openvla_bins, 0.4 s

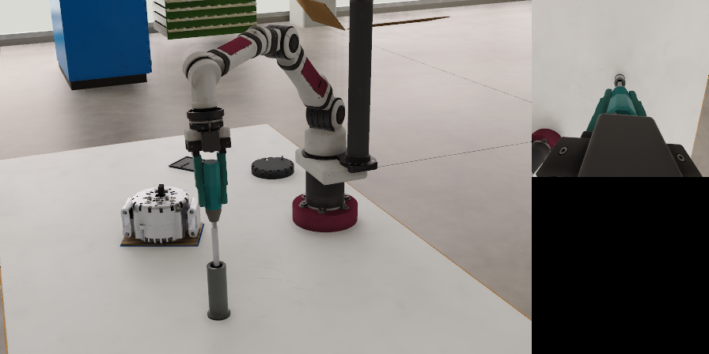R -101 42 1398, 7 97 22, -97 12 -23, 31. Camera 1561, -2 -93 -36

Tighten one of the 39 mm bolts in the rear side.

127 116 123 128 128 128 1
